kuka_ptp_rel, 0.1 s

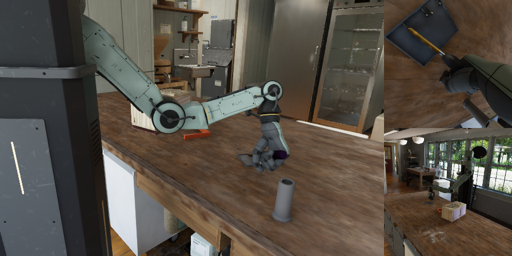R joints 78 36 71 -23 -109 -9, 115 -554 27, -44 57 -70, -5 -79 -61, 0, tips 44 76 123, 27 50 77, 7 48 77, -13 45 71. Torso joints 560. Base. Camera -622 -312 425, 95 -3 -32, -3 -100 2

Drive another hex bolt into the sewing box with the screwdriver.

PTP_REL {A1 0.17, A2 0.01, A3 0.12, A4 0.05, A5 -0.15, A6 -0.15}
